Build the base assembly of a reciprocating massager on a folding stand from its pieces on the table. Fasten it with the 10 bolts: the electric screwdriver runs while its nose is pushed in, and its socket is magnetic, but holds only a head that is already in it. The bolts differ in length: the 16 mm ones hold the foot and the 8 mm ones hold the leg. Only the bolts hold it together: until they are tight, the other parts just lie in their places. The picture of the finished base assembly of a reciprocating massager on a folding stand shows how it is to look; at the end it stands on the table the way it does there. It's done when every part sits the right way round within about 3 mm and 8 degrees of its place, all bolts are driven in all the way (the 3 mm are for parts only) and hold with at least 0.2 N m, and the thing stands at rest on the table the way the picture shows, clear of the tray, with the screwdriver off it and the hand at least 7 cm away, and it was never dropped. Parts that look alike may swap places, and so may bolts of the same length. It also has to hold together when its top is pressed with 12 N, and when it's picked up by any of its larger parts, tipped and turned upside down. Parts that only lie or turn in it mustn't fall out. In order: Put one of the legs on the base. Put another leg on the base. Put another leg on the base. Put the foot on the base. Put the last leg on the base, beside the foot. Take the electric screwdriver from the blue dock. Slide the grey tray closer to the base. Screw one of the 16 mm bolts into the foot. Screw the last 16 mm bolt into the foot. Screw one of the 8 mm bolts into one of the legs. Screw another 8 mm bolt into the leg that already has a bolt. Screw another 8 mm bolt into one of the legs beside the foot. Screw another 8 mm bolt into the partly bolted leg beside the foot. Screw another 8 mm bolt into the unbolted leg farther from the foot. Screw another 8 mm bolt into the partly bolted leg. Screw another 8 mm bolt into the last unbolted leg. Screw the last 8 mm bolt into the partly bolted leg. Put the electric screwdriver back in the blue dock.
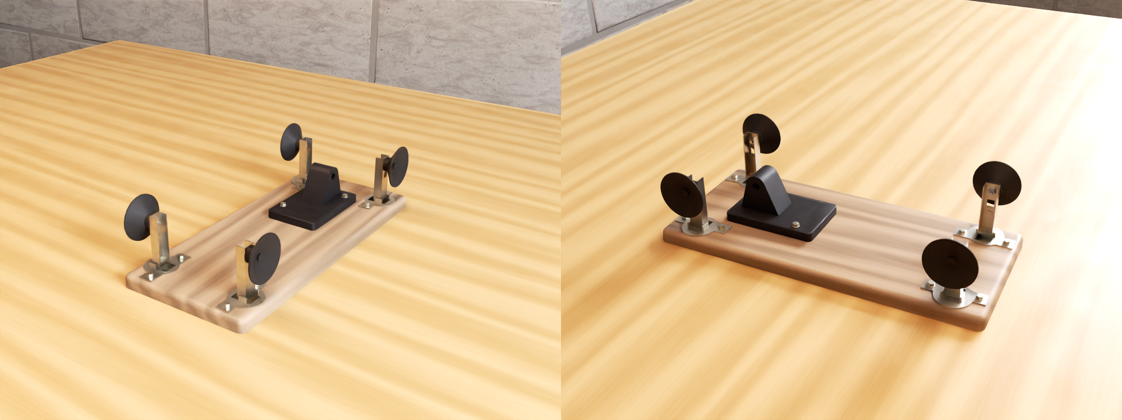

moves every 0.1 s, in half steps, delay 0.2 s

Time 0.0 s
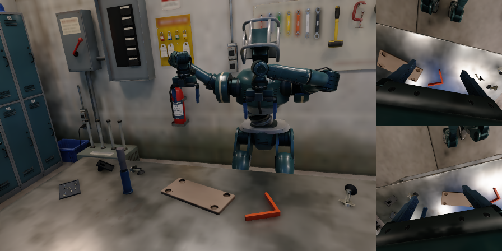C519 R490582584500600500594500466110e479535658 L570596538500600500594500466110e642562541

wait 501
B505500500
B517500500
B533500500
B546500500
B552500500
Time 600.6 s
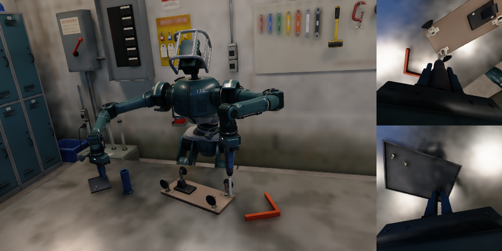C519 R372667565499600500418499557010e372598639 L529628495498600500483500599035e587579545

hold
hold
R500500500
hold
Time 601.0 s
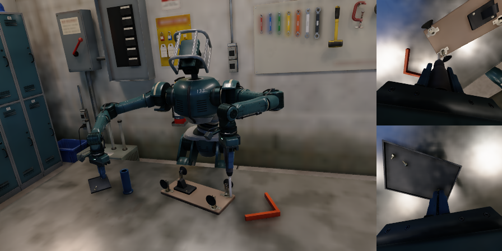C519 R372667565499600500418499557003e372598639 L529628495498600499483500599035e587579545

hold
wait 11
R503492500500498500500 L500504500
R507482499499496498500 L500508500
R521472497495488497500 L500510500
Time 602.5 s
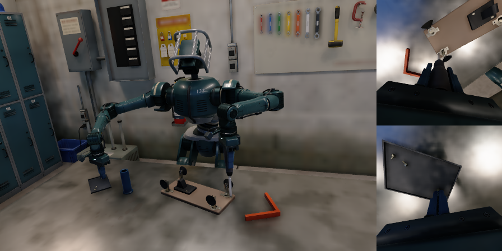C519 R372667565499600500418499557002e372598639 L529628495498600499483500599035e587578545

R542468493489476494500 L500514500
R572470485482460489500 L500512500
R593476479478448487500 L500512500
R605480477474442488500
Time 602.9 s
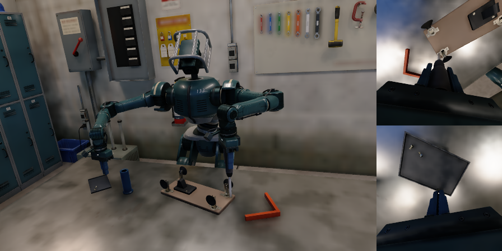C519 R382660563505600492409508540002e372596642 L529629495498600499483500599035e587579545

R608480477469442490500
R609478479466442492500e498500504
R608480480466444495500
R606482478463446498500 L502510499
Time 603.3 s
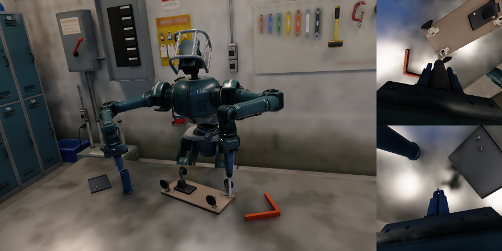C519 R403656559517596477402518500002e372597643 L528629495498600499483501599035e587579545

R602484480462446499500
R598484481462450502500
R589482483463456503500
R566484487470466502500 L503510500
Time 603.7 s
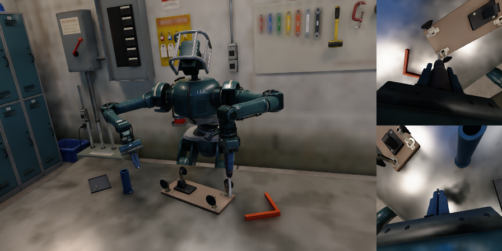C519 R429651554532586460413510452002e372600641 L528629495498600499483500599035e587580545

R542490493482478500500
R520494498492490499500
L502512499
L503512500
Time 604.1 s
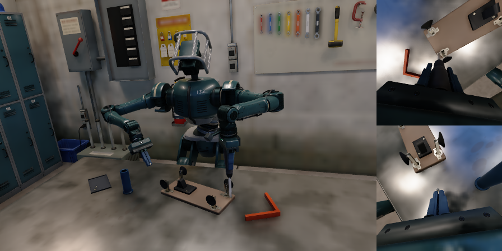C519 R439649553539579453423500436002e373601639 L529629495497600499483501599035e587580545

R499502498
hold
hold
hold
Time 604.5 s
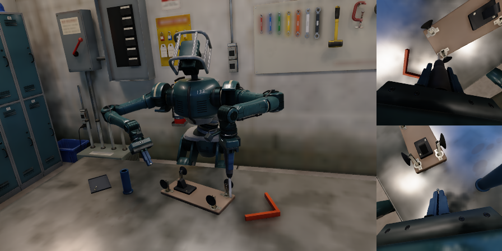C519 R439648553539579453423500436002e373601639 L529629495497600499483501599035e587580545

L501510502
hold
hold
L502510499
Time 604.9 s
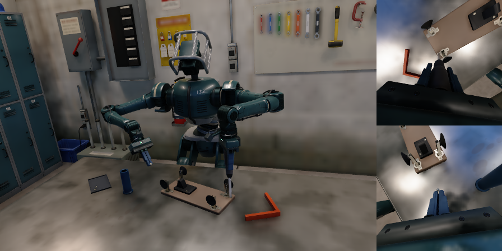C519 R439649553539579453423500436002e373601639 L529630495497600499483501599035e587580545

hold
L500512500
hold
hold
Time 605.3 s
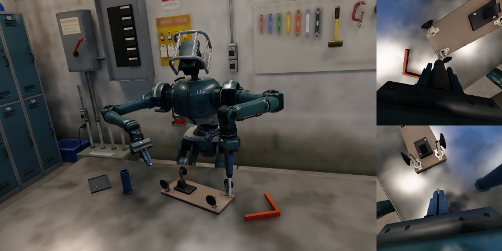C519 R439649553539579453423500436002e373601639 L529630495497600499482500598035e587580545

L502512499
hold
hold
hold
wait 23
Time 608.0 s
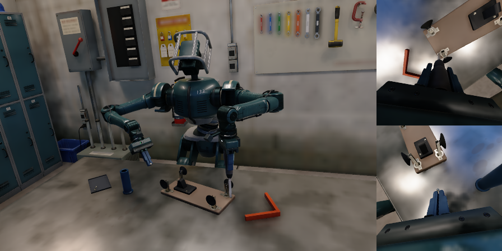C519 R439648553539579453423500436002e373601639 L528630495498600499483500599035e587580545

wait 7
L503510500
L507506496504500505500
L513500491508500512500
L522502486513500518500
L528506481515500524500
L531510478518500527500
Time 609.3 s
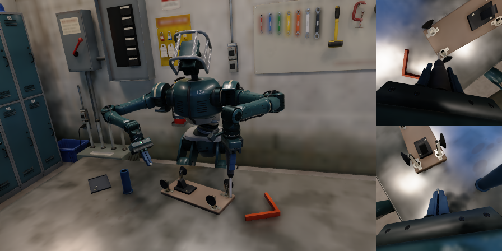C519 R439649553539579453423500436002e373601639 L531629494492600503483495598035e588581545

L534512475521500527500
L533512477519500528500
L528512481517500525500
L522510486513500518500
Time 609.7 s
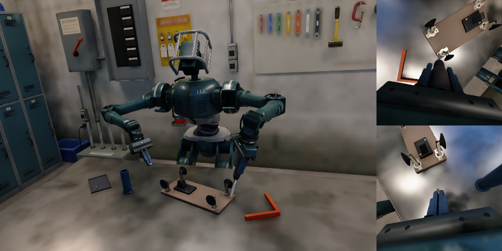C519 R439649553539579453423500436002e373601639 L538631489471594518486477596035e589584546

L515504490509500513500
L510494494
L506480495
L512460492
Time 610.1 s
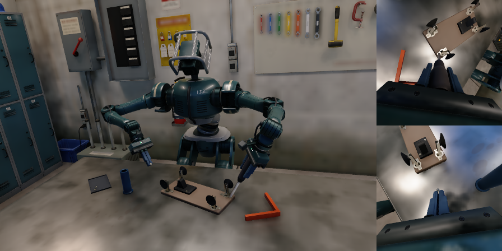C519 R439649553539579453423500436002e373601639 L542632486459588526489467594035e586588544

L518446490
L519438488
L518438490
L507440496502500499500
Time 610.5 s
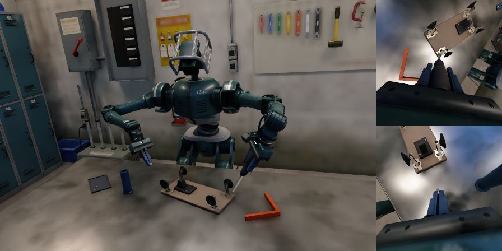C519 R439649553539579453423500436002e373601639 L545623484459588526489467594035e584585543

L491444505504498499500
L462460520506492498500
L434478534509490498500
L418492546513488497500
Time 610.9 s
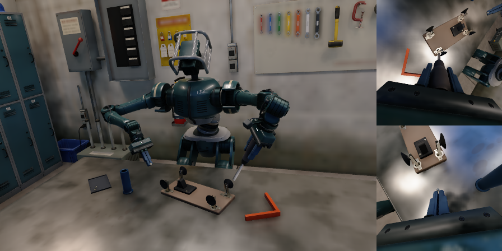C519 R439649553539579453423500436002e373601639 L545611484460587527488466593035e579578542

R500500500 L406498551513486497500
L405498552513486497500e499500498
L409498554513486497500
L409502554514486495500
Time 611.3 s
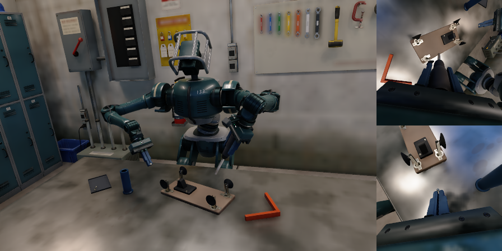C519 R439648553539579453423500436002e373601639 L523609495460586531476458587035e581579543

L407504552514486495500
L404504555513486497500
L403502556512488495500
L406502556513488494500e457492490
